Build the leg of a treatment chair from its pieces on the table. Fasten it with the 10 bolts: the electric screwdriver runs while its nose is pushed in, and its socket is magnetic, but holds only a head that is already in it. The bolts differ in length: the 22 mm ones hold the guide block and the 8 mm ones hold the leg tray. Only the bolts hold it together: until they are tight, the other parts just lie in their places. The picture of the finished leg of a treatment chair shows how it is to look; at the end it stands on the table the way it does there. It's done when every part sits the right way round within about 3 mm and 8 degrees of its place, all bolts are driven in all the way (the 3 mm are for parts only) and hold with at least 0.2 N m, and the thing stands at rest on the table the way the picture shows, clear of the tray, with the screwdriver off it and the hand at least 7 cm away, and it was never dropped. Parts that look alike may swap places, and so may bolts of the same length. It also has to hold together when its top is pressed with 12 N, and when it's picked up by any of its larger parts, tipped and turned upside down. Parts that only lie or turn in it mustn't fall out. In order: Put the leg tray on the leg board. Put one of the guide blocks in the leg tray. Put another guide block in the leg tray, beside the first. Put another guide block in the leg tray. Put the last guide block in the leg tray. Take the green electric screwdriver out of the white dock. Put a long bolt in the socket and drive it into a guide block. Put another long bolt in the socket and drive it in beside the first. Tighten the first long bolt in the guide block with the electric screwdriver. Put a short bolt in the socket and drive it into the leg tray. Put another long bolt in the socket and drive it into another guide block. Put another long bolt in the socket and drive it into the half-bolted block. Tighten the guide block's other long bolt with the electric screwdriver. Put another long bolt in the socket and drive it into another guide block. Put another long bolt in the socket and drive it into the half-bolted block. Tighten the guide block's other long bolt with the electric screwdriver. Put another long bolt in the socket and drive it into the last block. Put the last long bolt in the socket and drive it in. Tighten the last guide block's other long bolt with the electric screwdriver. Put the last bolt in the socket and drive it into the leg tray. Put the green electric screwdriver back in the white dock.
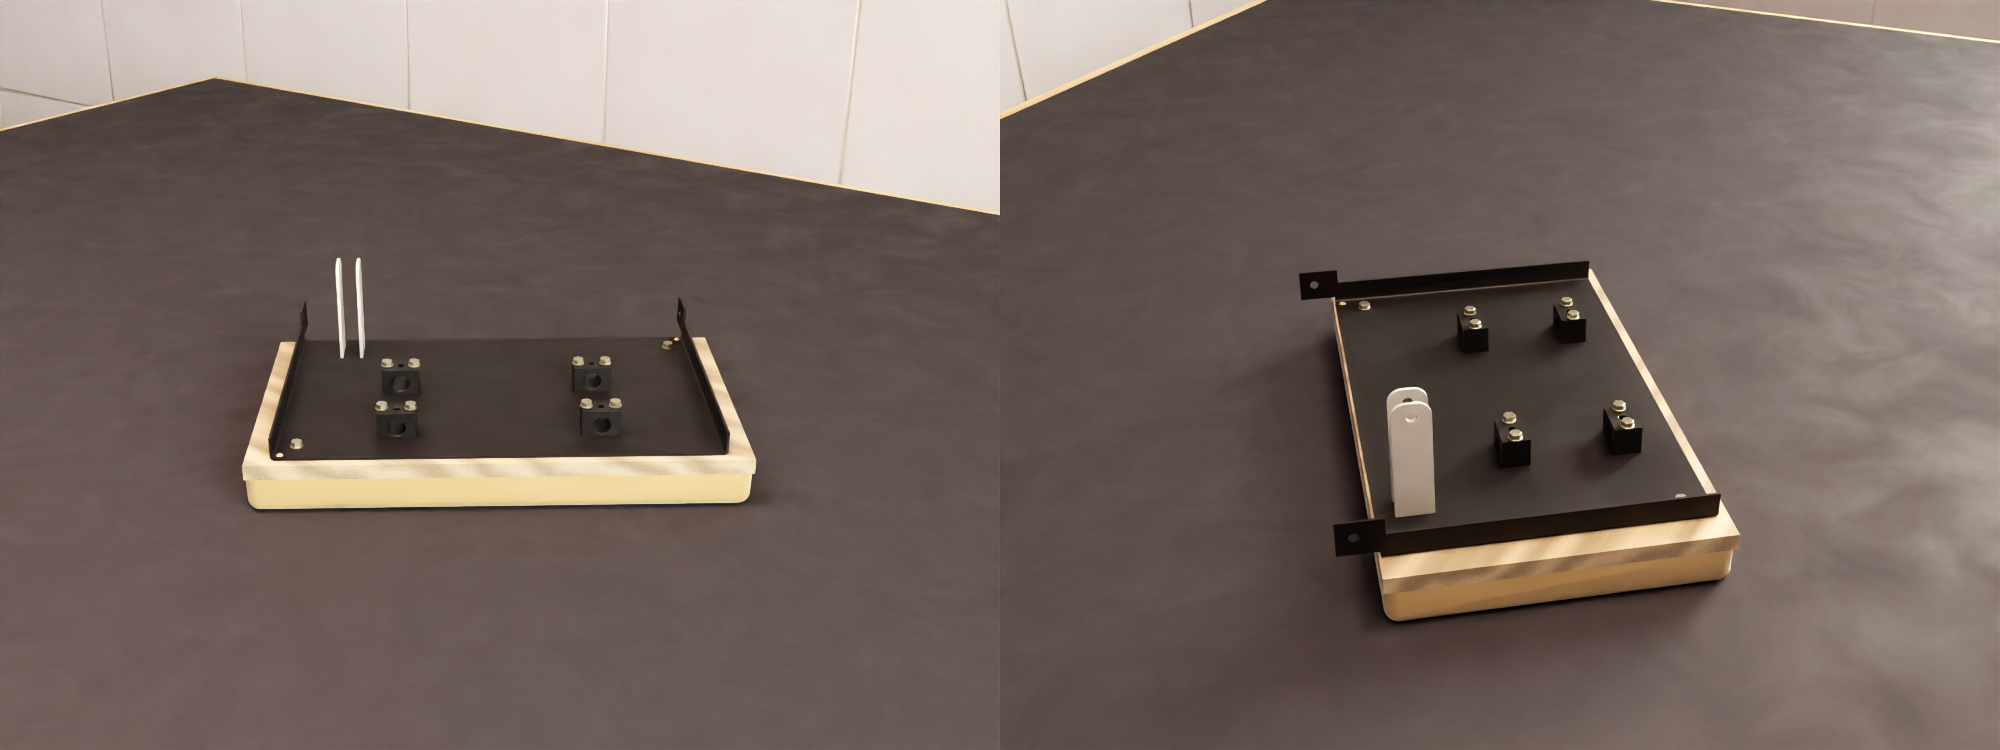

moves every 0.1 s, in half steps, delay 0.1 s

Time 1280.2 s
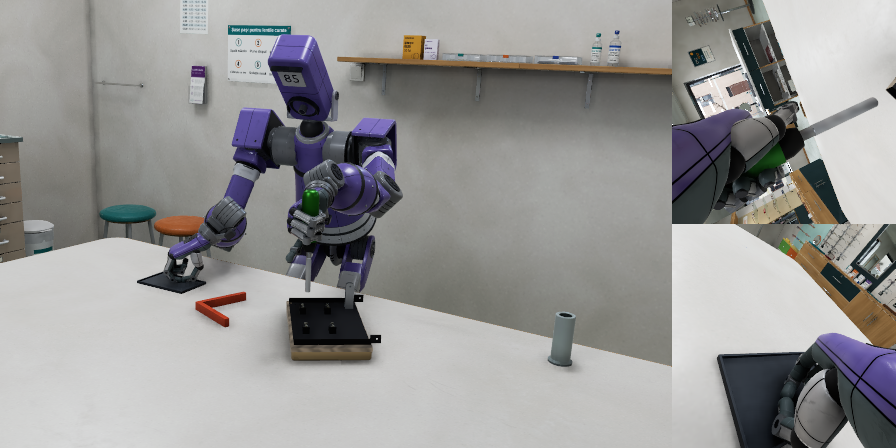C513 R405642663490599497404489473000t518541605i520554607m506544569r490540560e419626739 L498583560550534420586489550000t566405579i521469572m505472561r490475554e531579671

Rm500500497r500501497
Rm500500497
Rm500500497r500501498
Rr500501498
